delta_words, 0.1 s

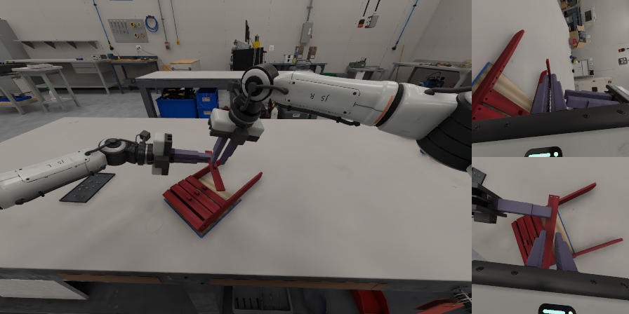R -54 286 395, -40 89 24, 89 31 32, 20. L -100 315 443, 89 31 32, 32 -95 3, 4. Base. Camera 438, 0 57 82, 100 0 0

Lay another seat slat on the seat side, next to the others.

R left 1 down 1 L right 0 close 4 B500500500
